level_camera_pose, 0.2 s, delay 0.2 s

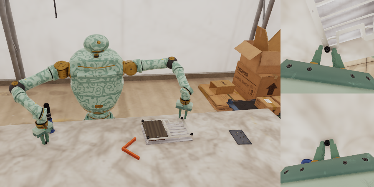R -545 994 1122, 0 100 0, -56 0 -83, 16. L 345 954 1385, 0 100 1, -94 0 34, 28. Base. Camera 1013, 2 49 87, 100 -4 0
R364749530500600500444500417016 L586738596500600501406500534028 B500500500

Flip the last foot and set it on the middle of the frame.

R364747530500600500444500417000 L586737596499600501406499534028
